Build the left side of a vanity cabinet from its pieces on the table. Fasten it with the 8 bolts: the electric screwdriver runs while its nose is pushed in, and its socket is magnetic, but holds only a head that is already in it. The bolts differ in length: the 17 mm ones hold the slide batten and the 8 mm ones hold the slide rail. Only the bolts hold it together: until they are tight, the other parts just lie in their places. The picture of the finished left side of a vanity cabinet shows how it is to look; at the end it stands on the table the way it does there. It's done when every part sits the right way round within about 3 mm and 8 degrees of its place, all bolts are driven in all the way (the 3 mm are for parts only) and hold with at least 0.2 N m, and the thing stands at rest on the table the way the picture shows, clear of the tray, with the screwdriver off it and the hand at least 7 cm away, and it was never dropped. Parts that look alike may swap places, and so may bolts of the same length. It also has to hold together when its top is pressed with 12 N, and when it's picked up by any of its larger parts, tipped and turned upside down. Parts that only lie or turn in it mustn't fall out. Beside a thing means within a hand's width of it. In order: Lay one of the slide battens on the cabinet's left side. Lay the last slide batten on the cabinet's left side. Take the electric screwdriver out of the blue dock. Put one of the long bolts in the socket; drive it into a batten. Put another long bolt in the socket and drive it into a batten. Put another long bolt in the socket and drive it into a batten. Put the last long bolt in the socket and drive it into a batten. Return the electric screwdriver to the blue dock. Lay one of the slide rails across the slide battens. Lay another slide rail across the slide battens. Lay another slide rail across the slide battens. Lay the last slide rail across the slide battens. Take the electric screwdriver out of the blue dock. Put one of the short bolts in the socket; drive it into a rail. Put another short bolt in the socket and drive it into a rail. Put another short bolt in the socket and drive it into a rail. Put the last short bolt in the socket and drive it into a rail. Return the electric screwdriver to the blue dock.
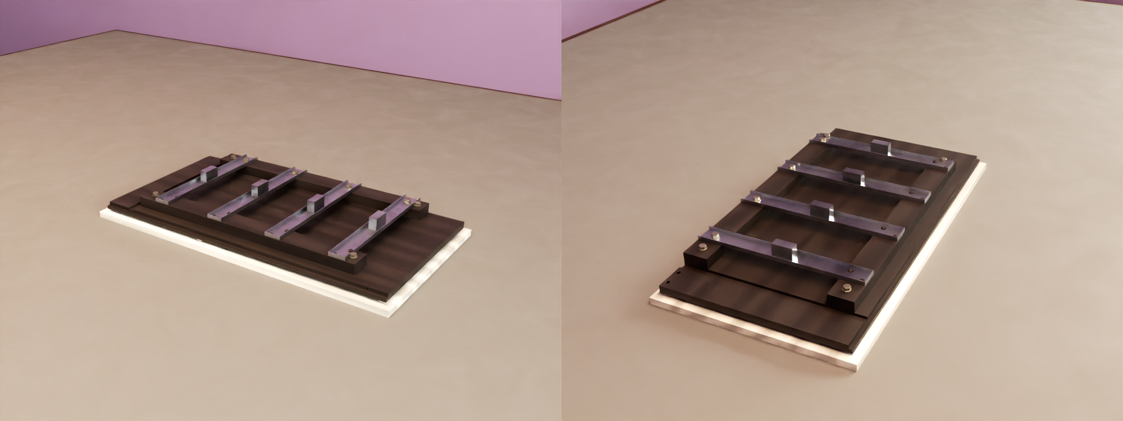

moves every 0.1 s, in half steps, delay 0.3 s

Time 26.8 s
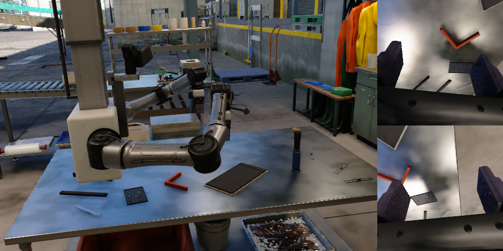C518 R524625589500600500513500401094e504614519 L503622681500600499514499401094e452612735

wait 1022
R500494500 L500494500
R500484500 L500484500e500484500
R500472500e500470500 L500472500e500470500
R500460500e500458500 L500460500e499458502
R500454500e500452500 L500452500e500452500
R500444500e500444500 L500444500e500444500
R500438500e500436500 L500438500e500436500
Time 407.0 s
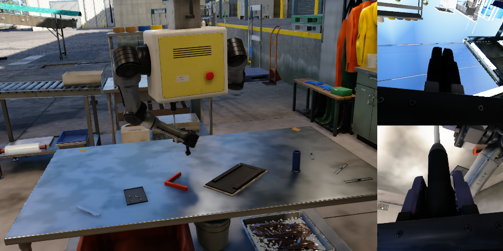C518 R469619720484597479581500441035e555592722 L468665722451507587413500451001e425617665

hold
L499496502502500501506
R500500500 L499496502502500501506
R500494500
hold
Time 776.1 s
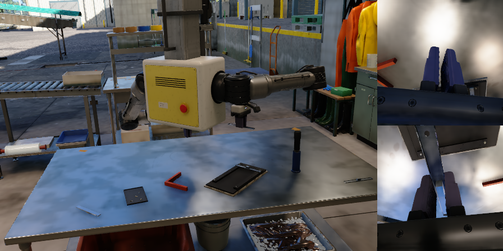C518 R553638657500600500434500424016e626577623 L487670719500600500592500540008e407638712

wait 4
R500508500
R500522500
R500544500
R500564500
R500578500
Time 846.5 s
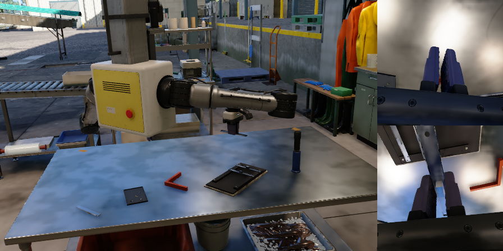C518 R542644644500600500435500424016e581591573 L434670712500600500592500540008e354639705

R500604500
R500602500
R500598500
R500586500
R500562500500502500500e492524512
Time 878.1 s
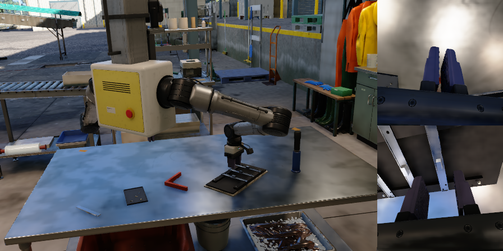C518 R543683643500600499435499424037e577608576 L436670710501600500594499534011e355638706

R500484494 L529514449497534497500
L527514454499534497500
L526512456499534496500
R500500500 L526512456499536496500
L525512458499536497500
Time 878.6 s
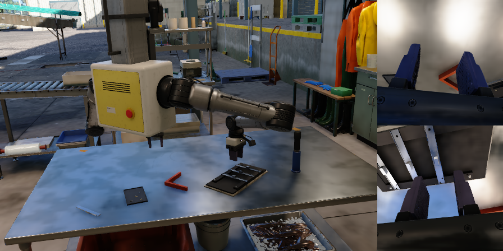C518 R545672639500600499435499424037e578601569 L444674696504600496600496503055e362642706

L527510461501534498500
L523510464501534498500
L520510467501534498500
L517510470501534498500
L516508472503534499500
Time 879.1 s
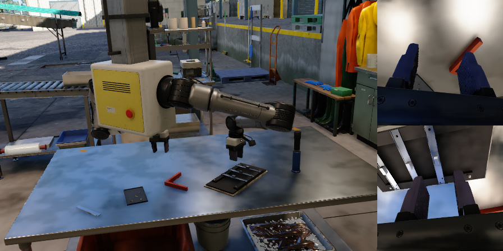C518 R545672639500600499435499424037e578601569 L452677684505600495595493470055e370647705

L516508472502534501500
L516508474502534501500
L514508477504534501500
L514506479504534501500e530498511
L511504481504534501500
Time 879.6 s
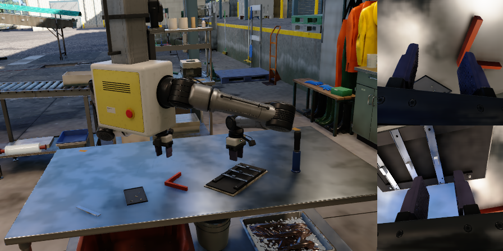C518 R545672639500600499435499424037e578601569 L456680676504600495580493441055e378649705

L510504484504534501500
L509504486504532501500
L507504487503530503500
L506502489503524503500
L505502493502516501500
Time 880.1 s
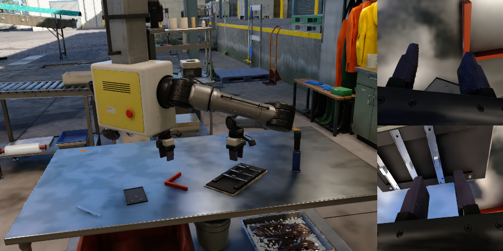C518 R545672639500600499435499424037e578601569 L460682671502600498557497418055e385649707

hold
L500500500
hold
hold
hold
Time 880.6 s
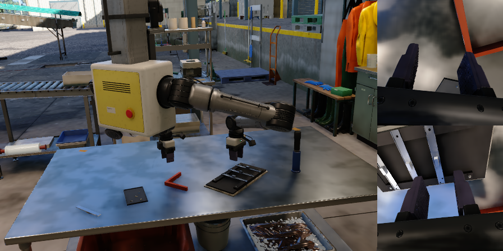C518 R545672639500600499435499424037e578601569 L461682669500600499544499410055e390648708

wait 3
B498502497
B494506490
B489511482
B484516474
B479520467
B475523461
B469527454
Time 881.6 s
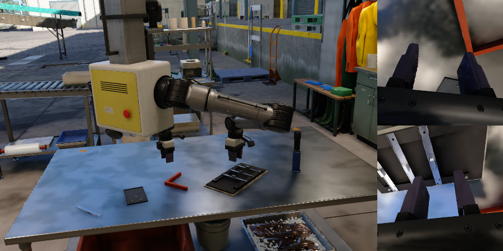C518 R543672635500600499433499426037e574601564 L460682668501600499541499409055e389648709

B463530448
B458532443
B453533439
B448533435
B443532432
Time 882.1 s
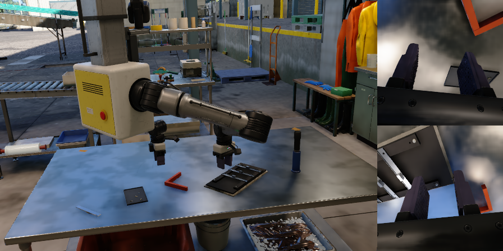C518 R526672614500600499422499438037e546601539 L449682660500600499526499404055e386648711

B439531429
B436528427
B433524427
B432521427
B433517428
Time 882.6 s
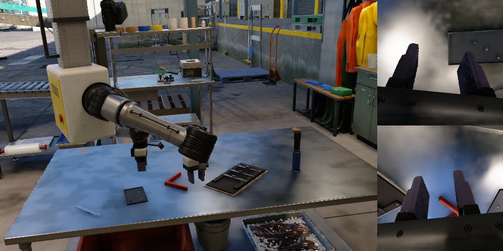C518 R491672581500600499409499459037e492601504 L428682644500600499501499400055e380648710

B434512430
B437508433
B441505436
B445502441
B449499445
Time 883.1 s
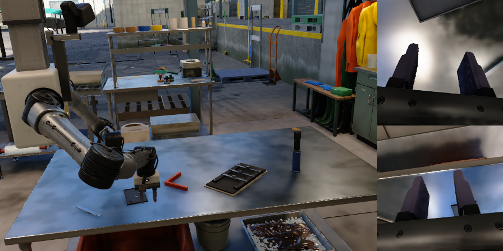C518 R444672546499600500401499486037e424601471 L400682624500600499474499403055e373648700

B455497451
B462496457
B469495463
B475496470
B481497478
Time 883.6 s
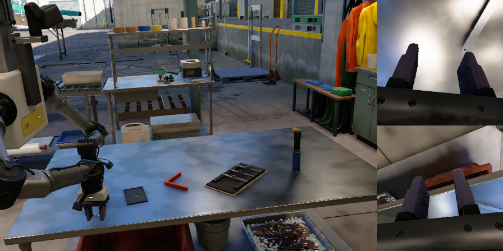C518 R401672520499600500400499508037e366601451 L376682605499600499453499412055e366648686

B488497485
B495498493
hold
hold
hold
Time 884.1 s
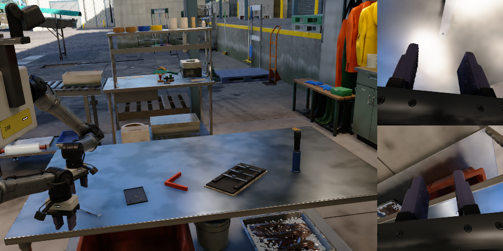C518 R381672509499600500402499518037e338601445 L365682597499600499444499417055e363648678

hold
hold
hold
hold
hold
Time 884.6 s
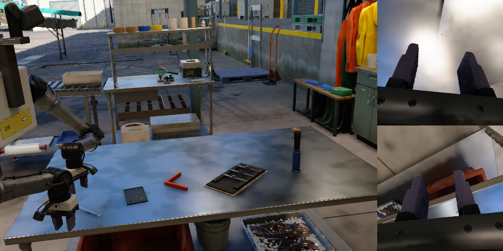C518 R381672509499600500402499518037e338601445 L365682596500600499444499417055e364648678

hold
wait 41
L500504500500500500483
L500516500
L498532499
L497554497
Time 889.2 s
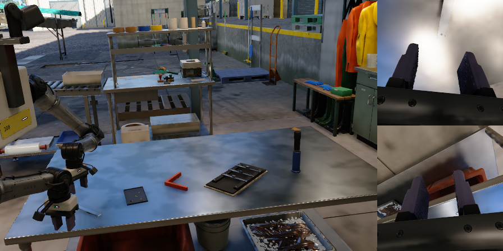C518 R381672509499600500402499518037e338601445 L365682596500600499444499417055e363648678

L495568496
L497572497
L499564497501500498500
L499546497
L499530497
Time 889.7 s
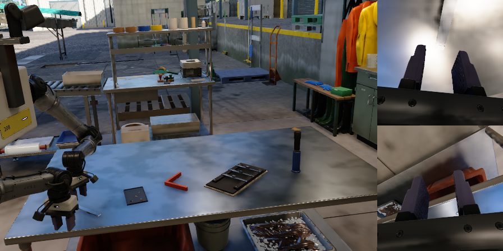C518 R381672509499600500402499518037e338601445 L365693596499600499444499417038e360651678

L500516500
L500506500
hold
hold
L500500500500500500462
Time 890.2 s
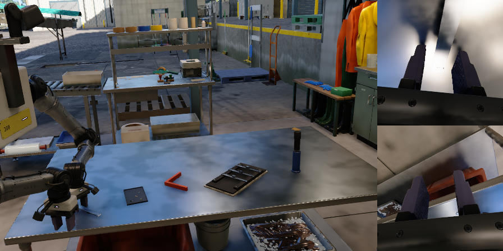C518 R381672509499600500402499518037e338601445 L364705595500600500444500417038e357653677

hold
hold
hold
hold
hold
hold
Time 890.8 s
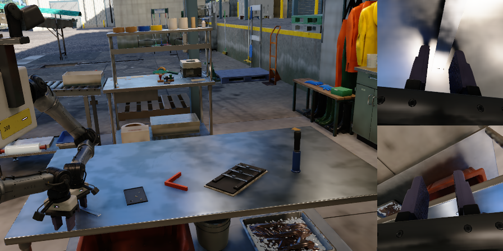C518 R381672509499600500402499518037e338601445 L364705595500600500444500417025e357653677

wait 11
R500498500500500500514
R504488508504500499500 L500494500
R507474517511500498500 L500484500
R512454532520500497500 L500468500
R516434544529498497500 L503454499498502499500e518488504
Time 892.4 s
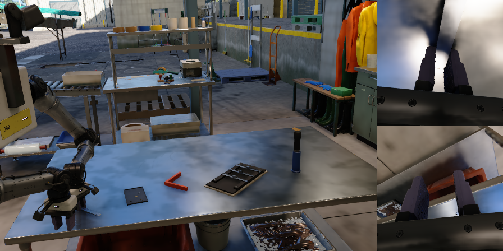C518 R381672509499600500402499518037e338601445 L364705595500600500444500417016e357653677

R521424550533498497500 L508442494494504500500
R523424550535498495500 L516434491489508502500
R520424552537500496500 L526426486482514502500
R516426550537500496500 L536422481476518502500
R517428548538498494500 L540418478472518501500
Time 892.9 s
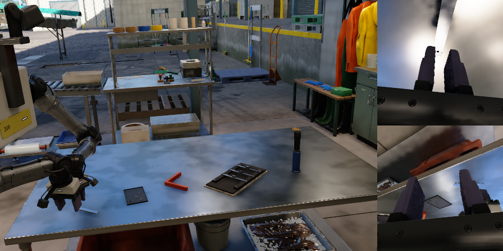C518 R386656519502597524401498517051e338598443 L366693595500600496442497418016e360651678

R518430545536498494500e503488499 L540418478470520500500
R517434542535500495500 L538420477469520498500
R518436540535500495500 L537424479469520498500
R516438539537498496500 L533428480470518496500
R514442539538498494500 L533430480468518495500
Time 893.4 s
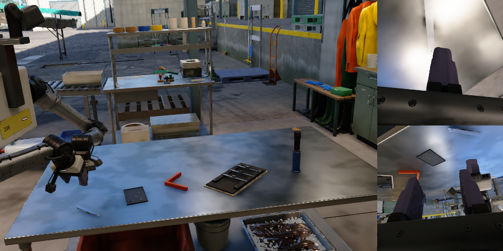C518 R390636532506583555401497515051e338594443 L375671589497596472429478433000e368643681

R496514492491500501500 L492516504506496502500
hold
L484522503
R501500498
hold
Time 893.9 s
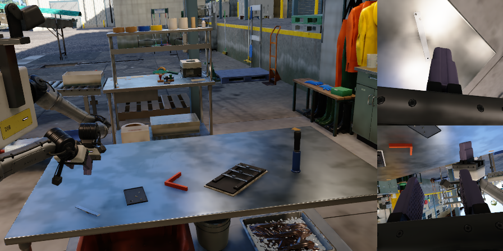C518 R393629537507575566401497514051e338595443 L380663587495592461424471441000e372639684

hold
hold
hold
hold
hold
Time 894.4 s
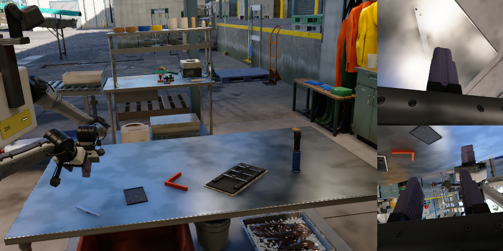C518 R392629537507575566401497514051e338594443 L379663587495592461425471441000e371639684

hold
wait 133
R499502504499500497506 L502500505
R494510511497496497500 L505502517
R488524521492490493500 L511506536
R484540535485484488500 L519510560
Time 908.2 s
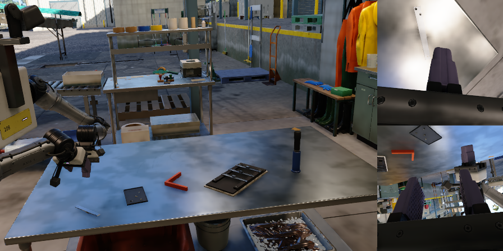C518 R392629537507575566401497514051e338594443 L379663587495592461425471441000e371640684

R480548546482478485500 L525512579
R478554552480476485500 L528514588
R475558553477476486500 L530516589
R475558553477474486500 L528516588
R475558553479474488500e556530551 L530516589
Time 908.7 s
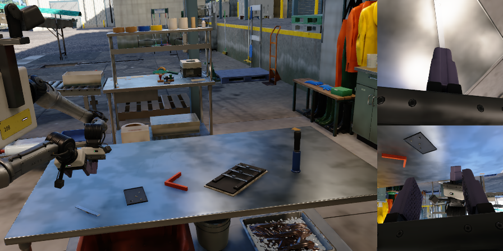C518 R388639545506582557400508500057e344598447 L384665602495592461425471441000e367634696

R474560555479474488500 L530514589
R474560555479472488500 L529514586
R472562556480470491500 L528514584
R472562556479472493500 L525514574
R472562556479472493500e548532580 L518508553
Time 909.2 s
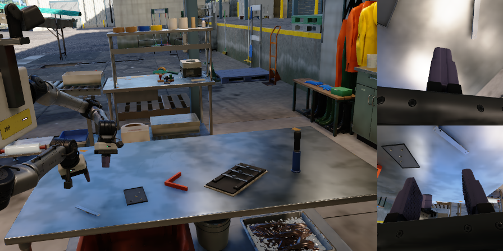C518 R381655560505591540405517473057e359607460 L392669626495592461425471441000e357622714

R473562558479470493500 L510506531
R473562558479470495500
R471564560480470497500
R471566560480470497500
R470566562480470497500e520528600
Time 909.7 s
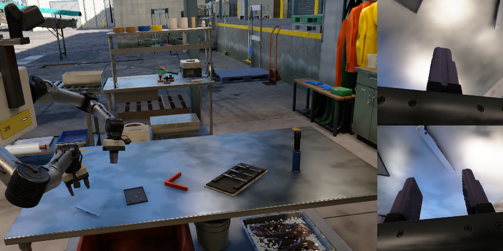C518 R374672576503597523418515444057e372617481 L397672641495592461425471441000e350613722

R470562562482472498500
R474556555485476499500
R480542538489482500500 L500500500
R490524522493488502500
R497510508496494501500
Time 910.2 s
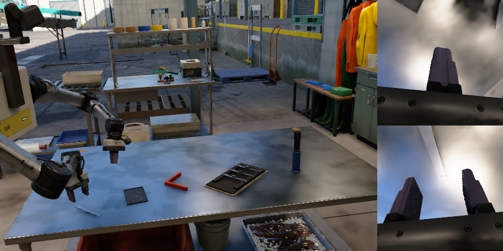C518 R366690592501600505437504422057e378626509 L397672641495592461425471441000e350613722

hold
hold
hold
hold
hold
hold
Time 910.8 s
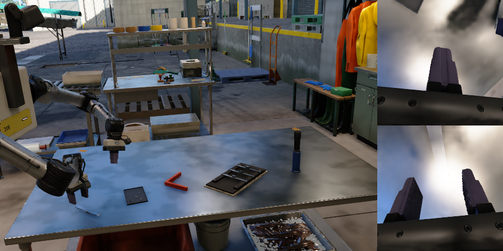C518 R364695597500600500443500418057e378629519 L397672641495592461425471441000e350613722

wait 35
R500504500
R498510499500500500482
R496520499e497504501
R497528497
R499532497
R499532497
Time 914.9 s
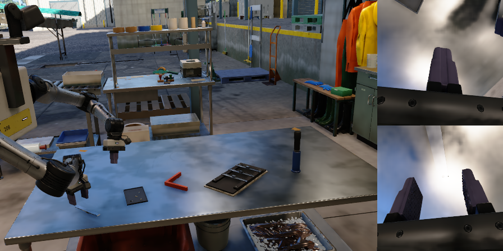C518 R364696596500600500443500418057e377630518 L397672641495592461425471441000e350613722

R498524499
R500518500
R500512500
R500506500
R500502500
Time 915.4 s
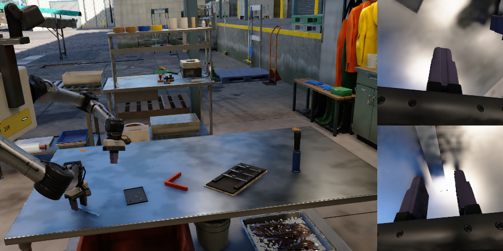C518 R364704596500600500443500418039e375633519 L397672641495592461425471441000e350613722

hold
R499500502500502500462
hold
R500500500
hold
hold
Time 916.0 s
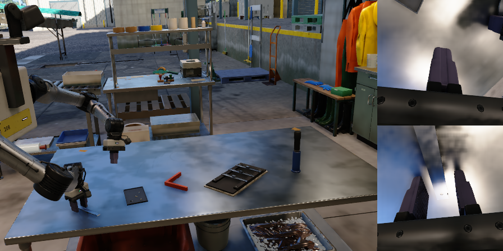C518 R364705596500600500443500418039e375634519 L397672641495592461425471441000e350613722

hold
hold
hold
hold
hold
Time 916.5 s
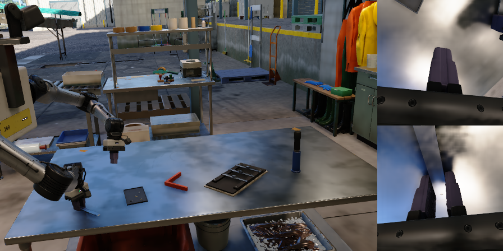C518 R364705596500600500443500418016e374634519 L397672641495592461425471441000e350613722

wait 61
L500500500500500500540
R500494500 L503496492499498502540
R500484500 L506488483498494506540
R501470498e514484496 L513478464497488514540
R501456498 L517468446495482521540
R508450496504496495500 L520460437494478523540
R515452493507492492500 L520458437495476526540
